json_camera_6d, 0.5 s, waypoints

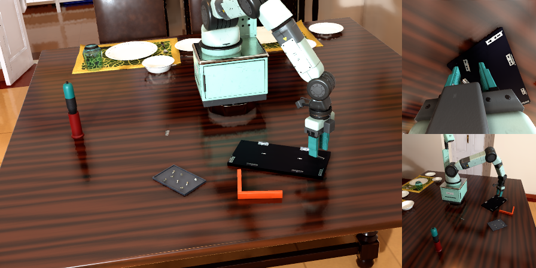R 378 48 1709, 7 87 49, -71 39 -59, 46. Camera 947, -6 -87 -49
{"arm": {"position": [0.378, 0.048, 1.709], "rotation": [0.700, 0.305, -0.645, -0.710, 0.387, -0.588], "gripper": 0.046}}

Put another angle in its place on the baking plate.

{"arm": {"position": [0.381, 0.048, 1.711], "rotation": [-0.163, 0.490, -0.856, -0.984, -0.021, 0.176], "gripper": 0.046}}
